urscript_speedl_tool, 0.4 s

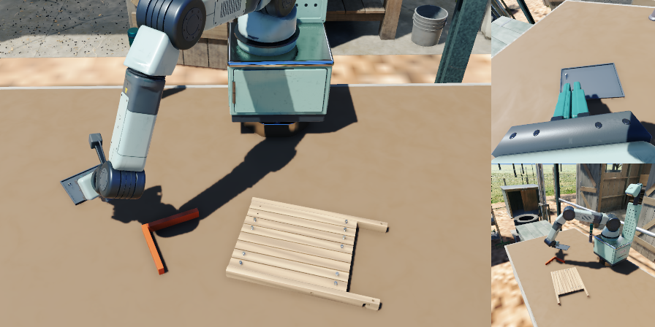R -367 851 885, -55 58 61, 75 1 66, 6. Camera 915, 0 67 74, 100 0 0

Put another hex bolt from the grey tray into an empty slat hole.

speedl(in_tool([-0.034, 0.127, -0.165, -0.15, -0.66, 0.14]), a=5)
rq_move(255)
